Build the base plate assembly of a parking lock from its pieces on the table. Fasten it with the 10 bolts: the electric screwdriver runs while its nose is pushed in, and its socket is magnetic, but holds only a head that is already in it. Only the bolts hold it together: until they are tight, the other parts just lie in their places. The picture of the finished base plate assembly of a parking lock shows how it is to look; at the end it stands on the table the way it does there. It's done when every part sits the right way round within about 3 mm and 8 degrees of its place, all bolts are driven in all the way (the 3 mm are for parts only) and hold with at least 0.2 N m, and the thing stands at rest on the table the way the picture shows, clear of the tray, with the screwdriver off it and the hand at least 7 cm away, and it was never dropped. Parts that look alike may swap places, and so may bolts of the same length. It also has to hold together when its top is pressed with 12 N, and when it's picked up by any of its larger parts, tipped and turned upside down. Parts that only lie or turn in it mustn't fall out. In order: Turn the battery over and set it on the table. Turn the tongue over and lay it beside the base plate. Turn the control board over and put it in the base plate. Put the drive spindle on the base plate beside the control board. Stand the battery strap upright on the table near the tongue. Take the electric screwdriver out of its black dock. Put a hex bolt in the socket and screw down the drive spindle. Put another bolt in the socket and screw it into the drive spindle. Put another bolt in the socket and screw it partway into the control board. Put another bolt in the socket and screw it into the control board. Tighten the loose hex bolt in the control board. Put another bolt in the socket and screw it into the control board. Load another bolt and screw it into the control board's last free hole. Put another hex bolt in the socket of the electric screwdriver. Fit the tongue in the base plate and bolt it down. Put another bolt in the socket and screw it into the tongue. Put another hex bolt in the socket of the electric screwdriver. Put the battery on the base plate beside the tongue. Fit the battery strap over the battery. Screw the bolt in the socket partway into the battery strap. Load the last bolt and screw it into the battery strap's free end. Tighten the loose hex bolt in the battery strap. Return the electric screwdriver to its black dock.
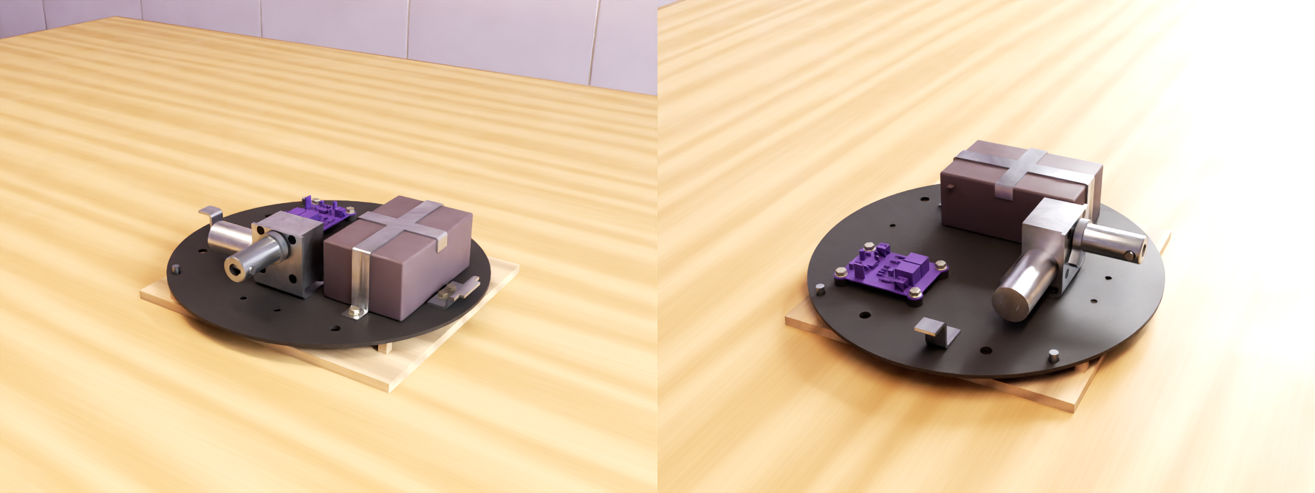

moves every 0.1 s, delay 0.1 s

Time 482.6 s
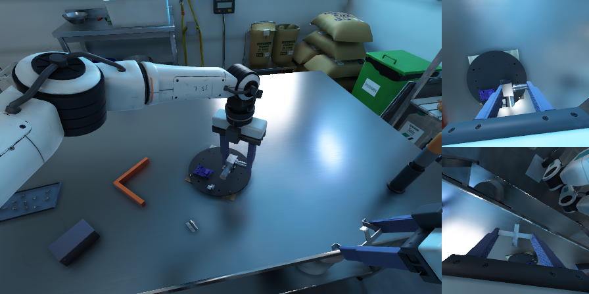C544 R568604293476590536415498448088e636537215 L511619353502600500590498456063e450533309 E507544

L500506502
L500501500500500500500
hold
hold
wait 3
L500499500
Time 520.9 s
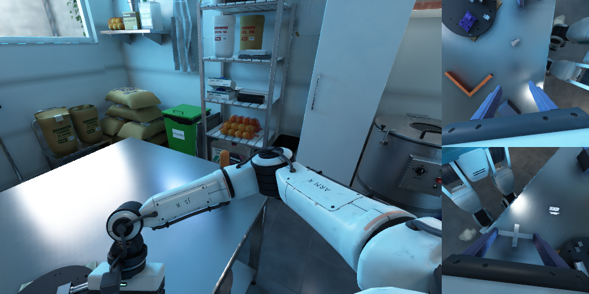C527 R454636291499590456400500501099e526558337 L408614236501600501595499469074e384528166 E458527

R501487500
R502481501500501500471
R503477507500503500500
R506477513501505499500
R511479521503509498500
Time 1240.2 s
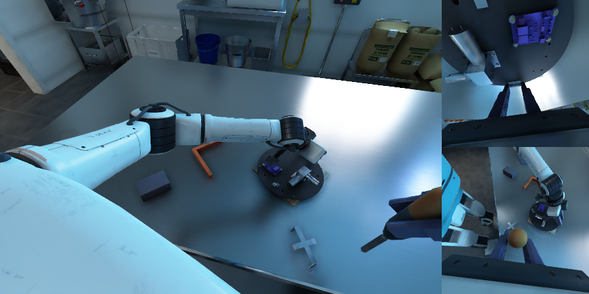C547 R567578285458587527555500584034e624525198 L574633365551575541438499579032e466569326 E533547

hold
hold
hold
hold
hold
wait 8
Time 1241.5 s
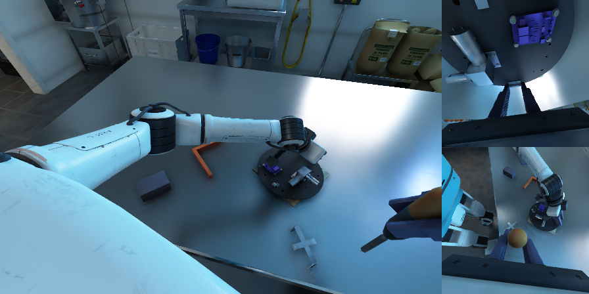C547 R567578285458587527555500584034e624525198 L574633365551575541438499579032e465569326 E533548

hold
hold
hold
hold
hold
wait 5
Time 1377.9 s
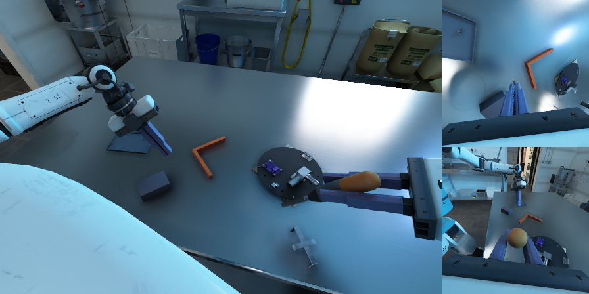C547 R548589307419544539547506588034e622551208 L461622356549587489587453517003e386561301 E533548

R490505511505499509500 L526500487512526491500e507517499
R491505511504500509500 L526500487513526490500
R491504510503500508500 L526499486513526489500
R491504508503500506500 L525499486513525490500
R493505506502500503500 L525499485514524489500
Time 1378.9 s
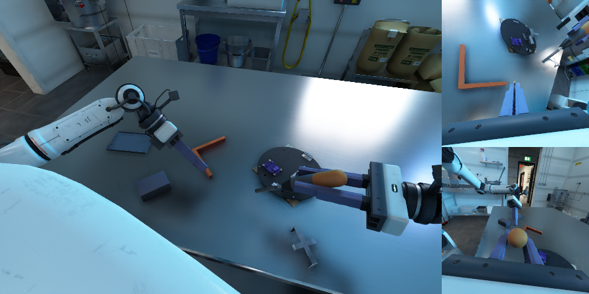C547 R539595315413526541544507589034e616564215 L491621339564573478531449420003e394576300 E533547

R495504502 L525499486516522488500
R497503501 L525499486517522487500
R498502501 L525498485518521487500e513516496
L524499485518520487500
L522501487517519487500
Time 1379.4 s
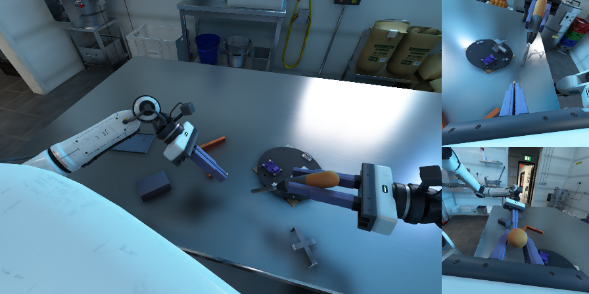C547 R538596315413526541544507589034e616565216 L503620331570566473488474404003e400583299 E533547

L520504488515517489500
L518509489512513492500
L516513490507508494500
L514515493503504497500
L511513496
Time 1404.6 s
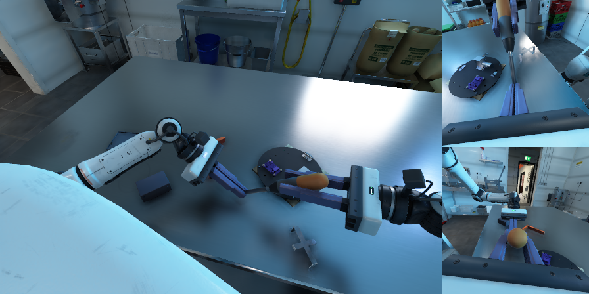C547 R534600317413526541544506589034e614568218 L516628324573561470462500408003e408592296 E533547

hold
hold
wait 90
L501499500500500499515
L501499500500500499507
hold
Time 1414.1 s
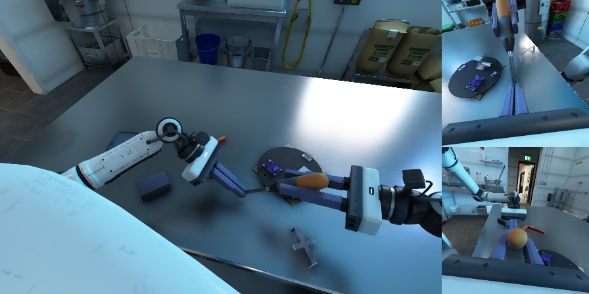C547 R534600317413526541544506589034e614567218 L516628324573561470461500408003e409592296 E533547

hold
hold
hold
hold
R500498499 L500499500
R503495498 L499498500
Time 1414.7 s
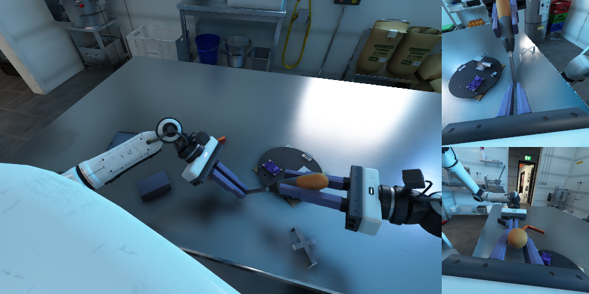C547 R534600316413526541544506589034e614567218 L517628324573561470461500408009e409592296 E533548

R506490497 L495496502
R510485498499500500500 L490494504
R514483505497502497500 L487490507498498501500
R516483513495504494500 L486488509496495503500
R519487523493507491500 L485491511492491506500e493493502
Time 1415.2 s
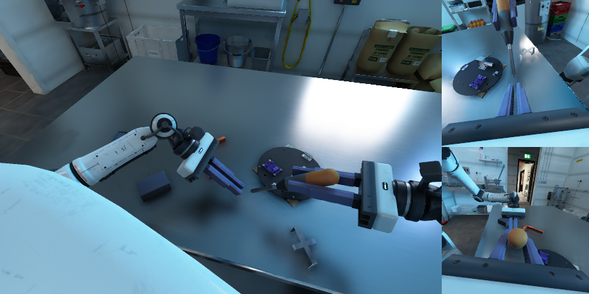C547 R538594316414529542545508589034e616563217 L513624326573561470463499407009e406590297 E533547

R522492532490509489500 L484494513488486508500
R523493538488511487500 L482497515485482510500
R523492541488512485500 L480498515483479511500
R525491542488513485500 L478498515483477511500
R527491542488514485500 L478499514483477511500
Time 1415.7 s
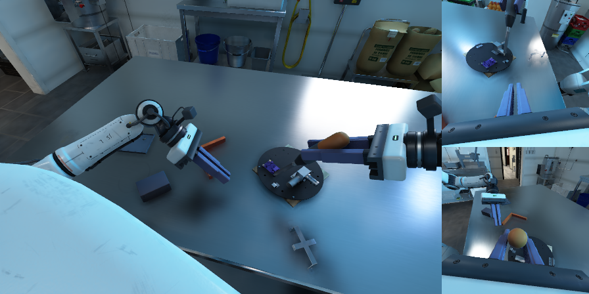C547 R550590334431556546562512577034e616542231 L503621333571566476493472404009e400584298 E533548

R528492542489515485500 L479501514483477511500
R527492542490515485500 L480501515483476510500
R525494539491514486500 L480500516483475509500e492491499
R523496534493513488500 L480499516484475509500
R518502524495510490500 L480500515485475509500
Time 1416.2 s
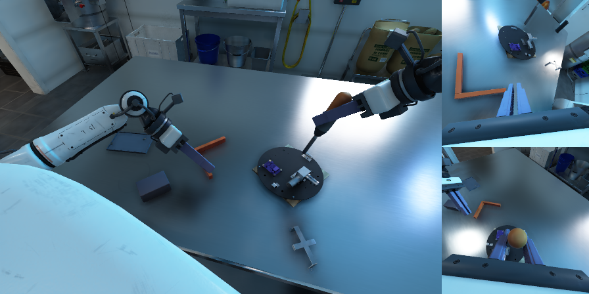C547 R566586359466583545584505554034e594523255 L490622343566573486546445431009e393577298 E533547

R512509515497507493500 L480500515485475508500
R506517508499504497500 L481499516485474507500
R502523503 L481499516485474507500
R500522501 L481499516486473506500
R499518501 L480499515486473506500e494493499
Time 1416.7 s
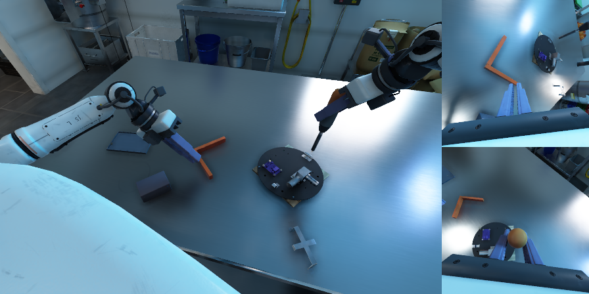C547 R570592365478587544589500546034e587526260 L480622352561579494576440475009e390572298 E533547

R499513500 L479500514486473505500
R499508499 L480500514487473505500
L480500515487472505500
R500500499 L480499516488472504500
L480499516488472503500
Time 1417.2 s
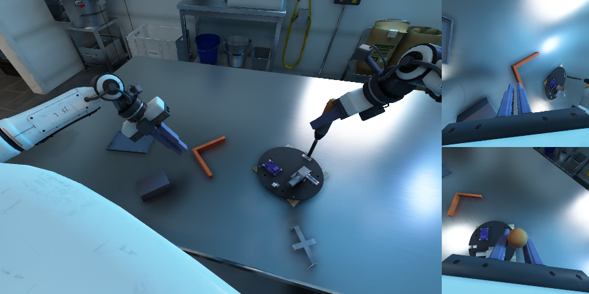C547 R570599365477587544589500546034e587530261 L467622361553585504577450538009e386566298 E533547

L480500516488472503500
L479500516489471502500
L479500516490471502500e498498498
L479501516490471501500
L480502516490471500500
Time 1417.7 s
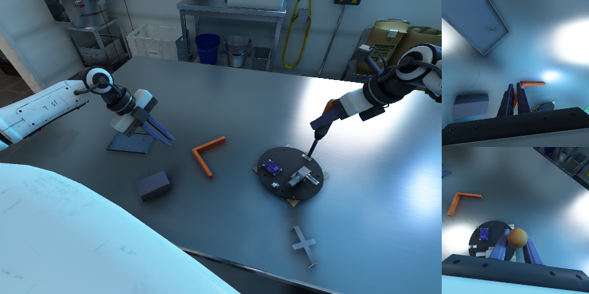C547 R570599365477587544589500546034e587530261 L456622369546588512549464579009e385563297 E533548

L479501516491471500500
L479499516491470500500
L480498516491470500500
L481498515492470499500
L481499515493470498500
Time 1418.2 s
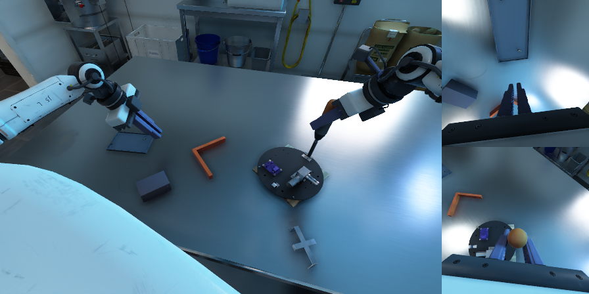C547 R570599365477587544589500546034e587530261 L444622377538590520496481598009e384562298 E533547

L481499517493470497500
L481500518494470497500
L480502516495471497500
L482507513495475497500
L485513511496479497500
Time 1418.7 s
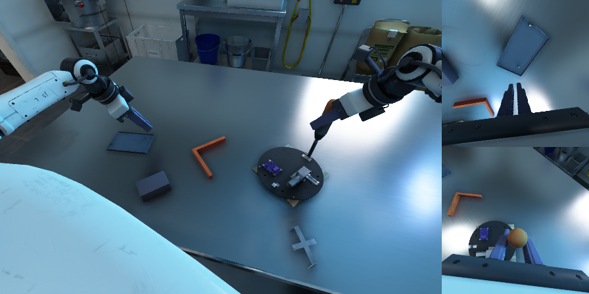C547 R570599365477587544589500546034e587530261 L432622387529592528438496578009e384561299 E533548

L490519507498486498500
L495524502499493499500
L497521500500497500500
L498514500
L499508499
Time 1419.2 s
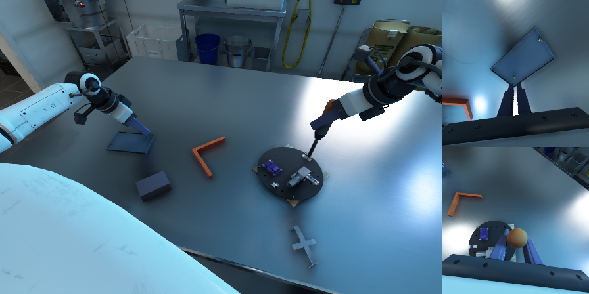C547 R570599365477587544589500546034e587530261 L428633389526592530424500565009e386566298 E533548

hold
hold
hold
hold
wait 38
Le498495501
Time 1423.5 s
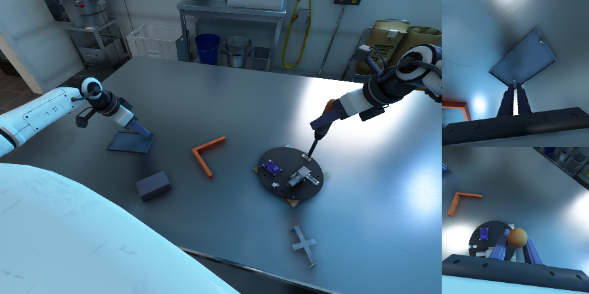C547 R570599365477587544589500546034e587530261 L428634389526592530424500565009e386566298 E533548

Le494482504
Le492472507
L501499500e494469509
Le496471509
Le498474508
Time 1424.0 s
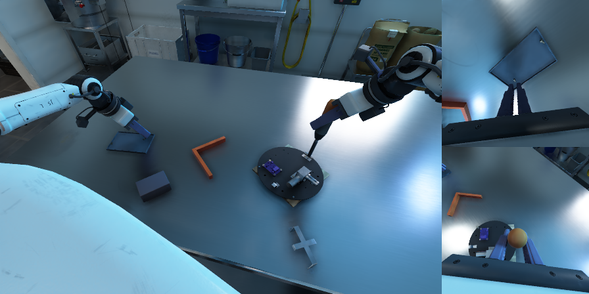C547 R570599365477587544589500546034e587530261 L428634389526592530424500565009e384555301 E533547

Le500478507
Le501482506
Le501487504
L499500500
Le501493503
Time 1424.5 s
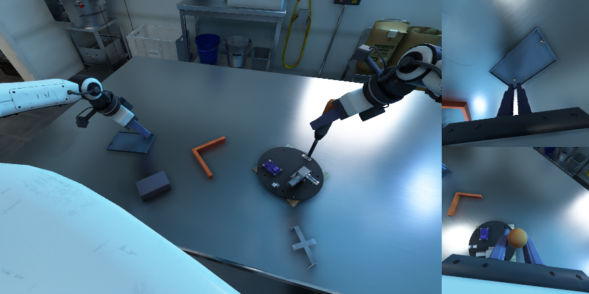C547 R570599365477587544589500546034e587530261 L428634389526592530424500565009e383544304 E533548

hold
Le501494502
hold
hold
Le501496502
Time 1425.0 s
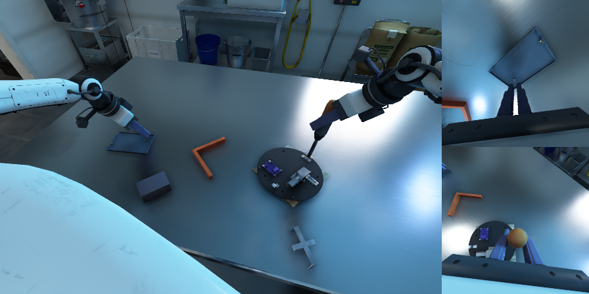C547 R570600365477587544589500546034e587530261 L428635389526592530424500565009e384542305 E533547

hold
hold
hold
Le500496502
hold
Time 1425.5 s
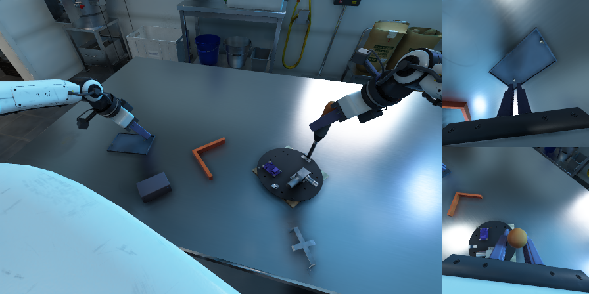C547 R570601365477587544589500546034e587531261 L428636389526592530424500565009e384541306 E533548

hold
hold
hold
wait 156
R499501500
R499502500
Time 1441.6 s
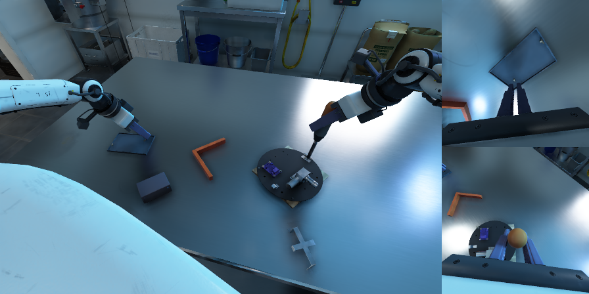C547 R570601365477587544589500546034e587531261 L428636389526592530424500565009e384541306 E533548

R500503500
R501503500
R500503500
hold
hold
hold
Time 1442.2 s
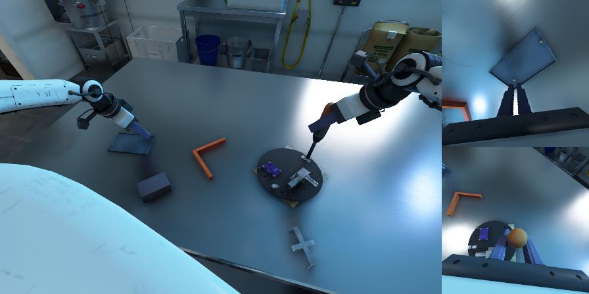C547 R570602366477587544589500546034e586532262 L428636389526592530424500565009e385541306 E533547

hold
hold
hold
hold
hold
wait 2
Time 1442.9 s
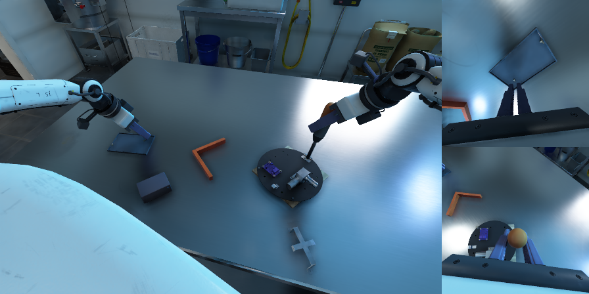C547 R570602366477587544589500546034e586532262 L428636389526592530424500565009e385541306 E533547

hold
hold
hold
R500502500
R500500500
hold
R500500500
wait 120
R500500499
hold
R501500499
hold
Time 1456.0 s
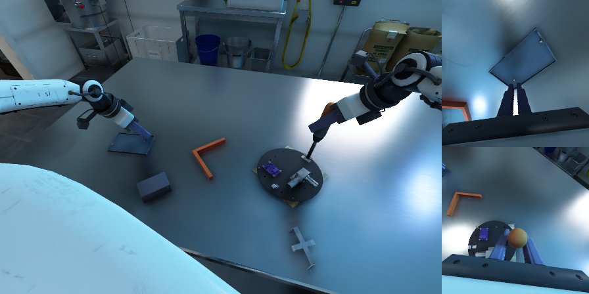C547 R570602365477587545589500546034e587531261 L428636389526592530424500565009e384541306 E533548

R500500500
R499500500
R499501500500500499500
hold
hold
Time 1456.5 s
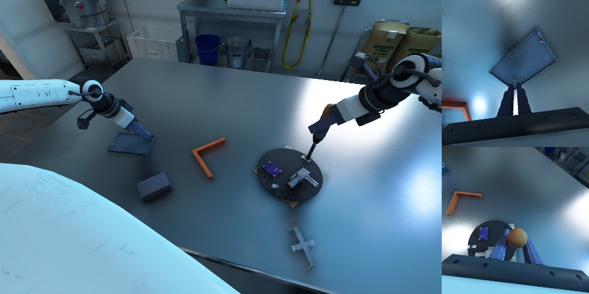C547 R570603365478587544589499546034e587532261 L428636389526592530424500565009e384541306 E533547

hold
hold
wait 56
L500500499499501501500
R500500499 L501502499496504504500
R500502499 L501504499494506507500
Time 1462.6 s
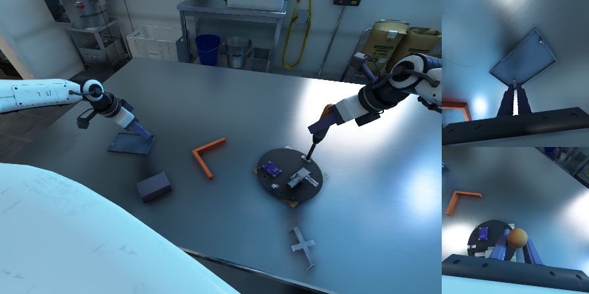C547 R570603365478587544589499546034e587532261 L428636389525593528425500567009e385541306 E533548

R500505499 L500507500493506508500
R500506499 L500507500494505506500
R500506499 L500506501
R500505499 L500504501
R500505499 L500502500
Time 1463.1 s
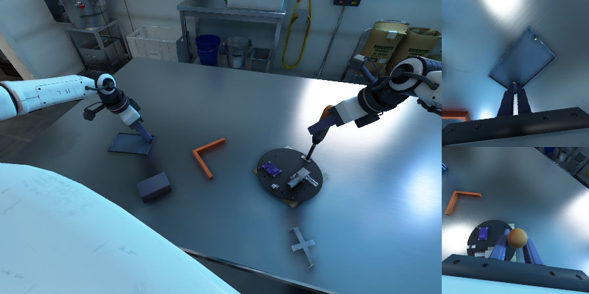C547 R570604365478587545589499546034e587532261 L428639389518597518431499573009e390548311 E533548

hold
L500501501500500500497
hold
L500500500
L500500500500500500509
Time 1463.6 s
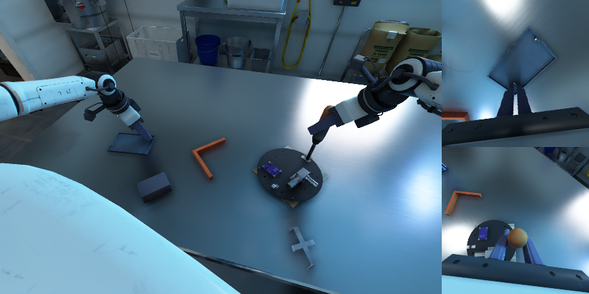C547 R570604365478587545589499546034e587532261 L428639389518597518431499573009e390549312 E533547

hold
L500500500500500500497
hold
R500505499 L500500501500500500497
hold
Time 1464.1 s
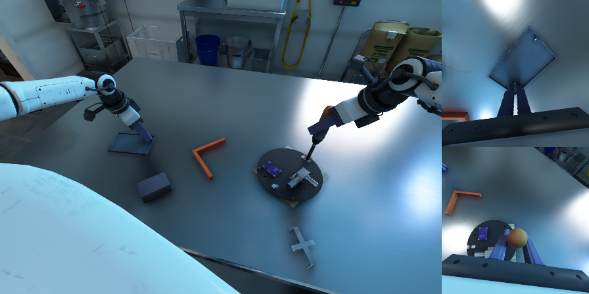C547 R570604365478587545589499546034e587532261 L428639389518597518431499573008e390548311 E533548

R500499500500500500500 L500500500
L500500500500500500509
hold
R500501500
L500500500500500500497
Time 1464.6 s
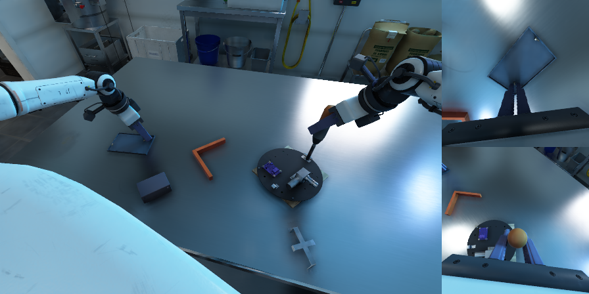C547 R570603365478587545589499546034e587532261 L428639389518597518431499573007e390548311 E533548

hold
hold
L500500500500500500509
L500500500500500500497
R500502500
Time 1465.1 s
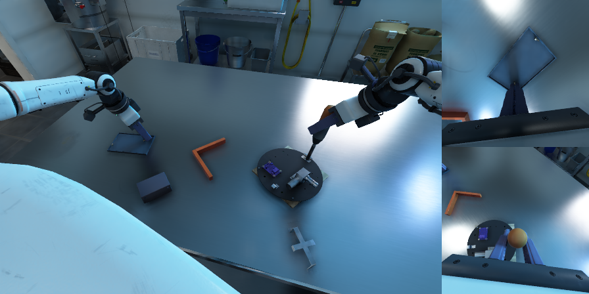C547 R570603365478587545589499546034e587532261 L428639389518597518431499573002e390548311 E533547

R500503500
R500505500 L500501500500500500497
R500507500
R500509500
R500509501
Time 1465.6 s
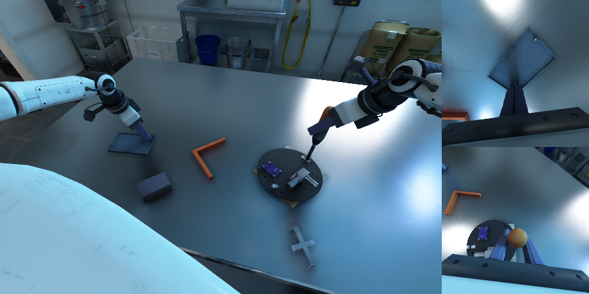C547 R570604365478586545589499545034e587533261 L428639389518597518431499573002e390548311 E533547

R500509501 L501498500500500500509
L501493501
L500489501500500500509
L501488501499500500509
L501491501500500500509
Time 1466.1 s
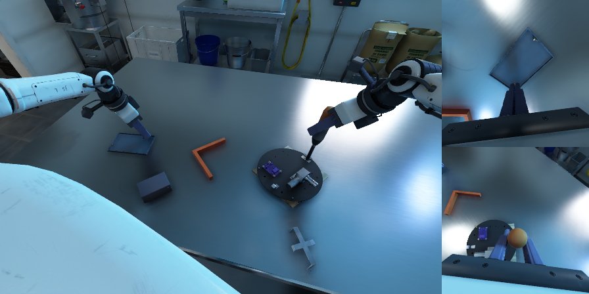C547 R570605366478587545589499545034e587533262 L428635389518597518431499573003e389547311 E533547

L500497501500500500509
hold
L501501501500500500509
hold
hold
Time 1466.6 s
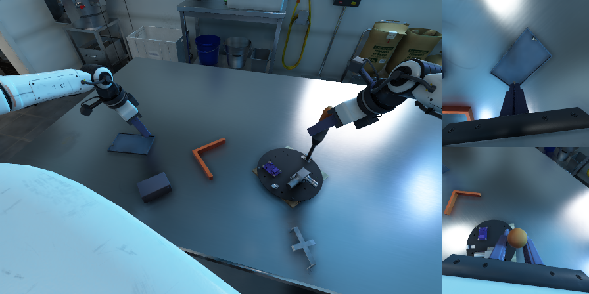C547 R570605366478587545589499545034e587533262 L429634389518597519431499572003e389546311 E533548

hold
hold
hold
hold
hold
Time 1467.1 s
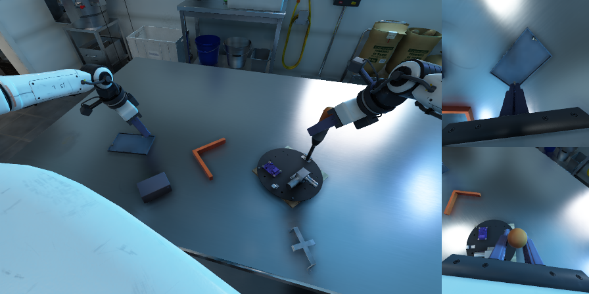C547 R570605366478587545589499545034e587533262 L429634389518597519431499572003e389546311 E533547

hold
hold
hold
hold
hold
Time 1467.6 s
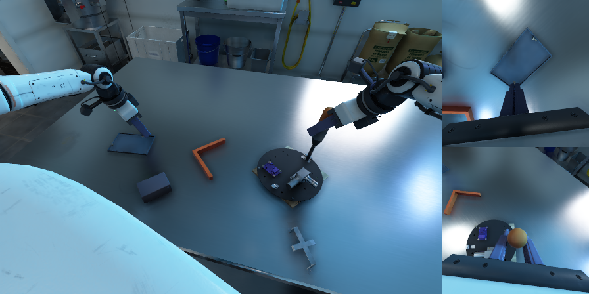C547 R570605365477587545589499546034e587533262 L428634389518597519431499572003e389546311 E533547

hold
hold
hold
hold
hold
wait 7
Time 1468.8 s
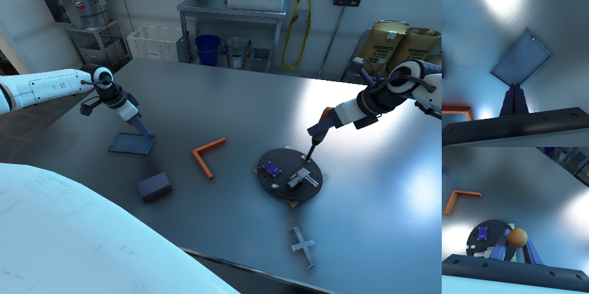C547 R570605366478587545589499546034e587533262 L428634389518597519431499572003e389546311 E533548

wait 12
L500499500
R500506501 L500496500
R500504501 L501491501500501500500
R500502500 L502487500500503500500
R500500500 L505485497500506500500
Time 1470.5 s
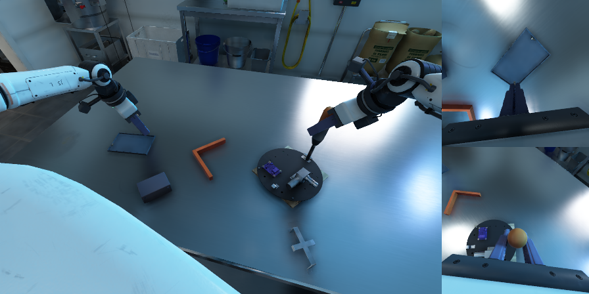C547 R570605365478587545589499546034e587533262 L429631389518597519432499573003e388545310 E533547

R500497500 L509487493501512500500
R500493501 L513490490502519500500
R500489501 L517494486503525500500
R500484501 L519497484503528500500
R500483500 L519499484504529499500
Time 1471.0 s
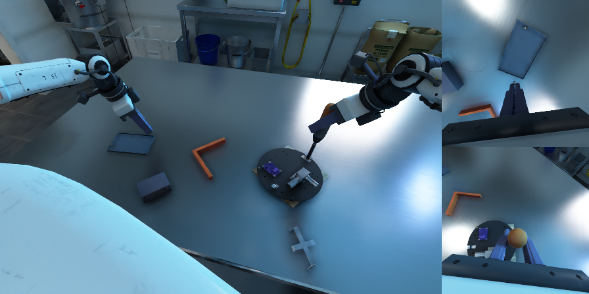C547 R570601365478587545589499546034e587531261 L435625383523596515461495592003e387542309 E533548

R500485500 L521501484505530498500
R501484500 L521500484505530498500
R500484499 L520499484506529498500
R500483498 L519499483506529497500
R499483498 L518499484507529497500
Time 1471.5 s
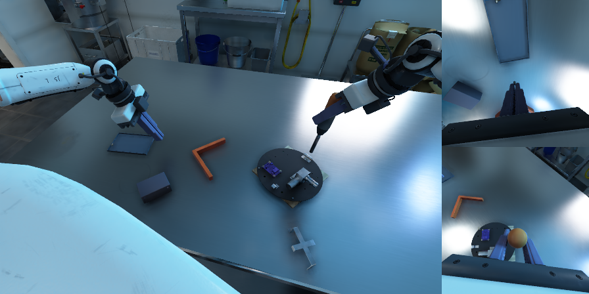C547 R570592365478587545589499546034e588526260 L448625374534594508522484596003e386542308 E533548

R498486496501499501500 L520500483507529497500
R496490493501497503500 L520500483508529496500
R495494488502495505500 L521499485509528495500
R492498483504494506500 L520499486509528495500
R489500479505493507500 L520500484509528495500
